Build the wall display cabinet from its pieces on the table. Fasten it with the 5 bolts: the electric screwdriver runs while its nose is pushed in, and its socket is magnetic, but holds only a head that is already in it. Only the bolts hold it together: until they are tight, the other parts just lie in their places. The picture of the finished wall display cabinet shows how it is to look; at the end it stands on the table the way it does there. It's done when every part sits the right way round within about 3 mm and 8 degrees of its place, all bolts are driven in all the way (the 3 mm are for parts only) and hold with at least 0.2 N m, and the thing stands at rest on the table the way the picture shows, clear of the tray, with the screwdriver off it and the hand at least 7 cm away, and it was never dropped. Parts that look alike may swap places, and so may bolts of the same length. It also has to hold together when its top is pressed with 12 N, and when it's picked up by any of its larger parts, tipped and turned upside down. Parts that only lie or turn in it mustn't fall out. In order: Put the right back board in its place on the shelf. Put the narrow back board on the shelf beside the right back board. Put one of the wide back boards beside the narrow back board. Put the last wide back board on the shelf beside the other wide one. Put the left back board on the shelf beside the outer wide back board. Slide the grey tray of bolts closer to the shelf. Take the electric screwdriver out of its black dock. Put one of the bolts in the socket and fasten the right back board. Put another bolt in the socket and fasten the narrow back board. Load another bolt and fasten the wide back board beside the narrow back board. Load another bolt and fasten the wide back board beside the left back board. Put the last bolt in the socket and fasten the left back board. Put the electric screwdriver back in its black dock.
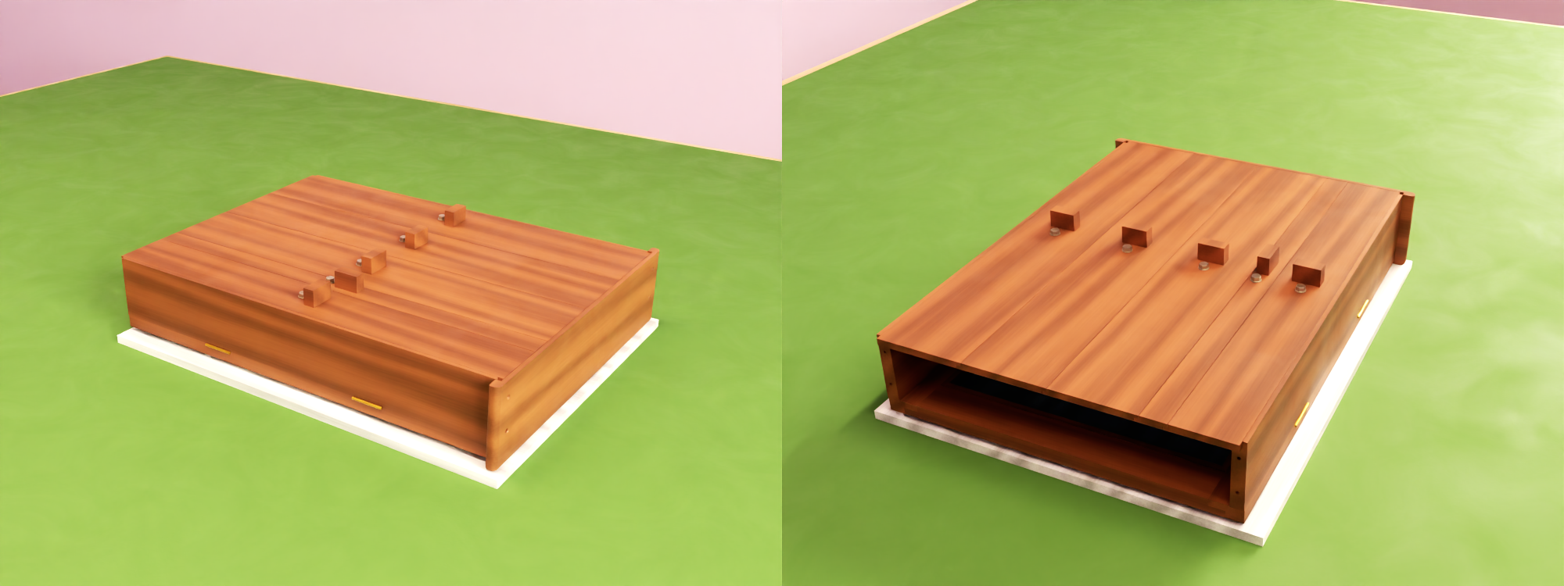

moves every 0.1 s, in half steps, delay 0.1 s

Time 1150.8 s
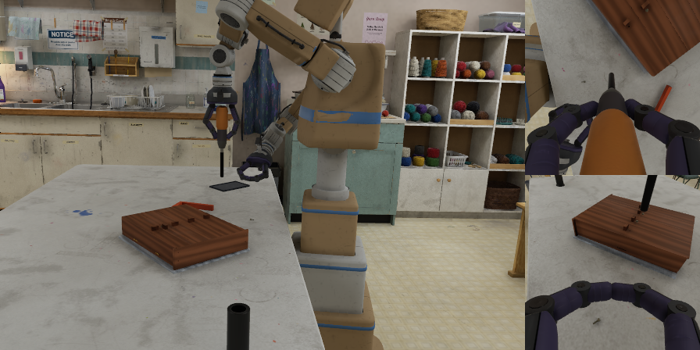C513 R490593632471549418406500534000t500493629i500505629e526551740 L467551606500600502400500494023t500519645i500479645e484463553

R494496515535454493500 L454498438
R496494515536456495500 L457496446
R496494515536456498500 L467496459
R497494517537456502500t500498500i500502500 L480496475
R498494516537454504500
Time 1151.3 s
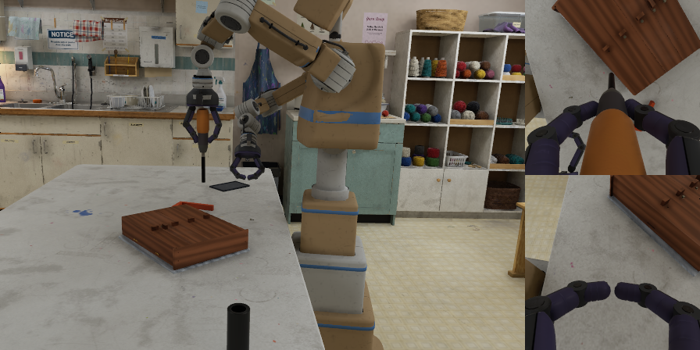C513 R488592637503574432400499495003t500490630i500510631e505534732 L455552591500600503400500494023t500519645i500479645e485465545

R500494514535456507500
R500494514534456509500e458432422
R500494514532456513500
R500494514533456517500
R502496516529456518500e483446428
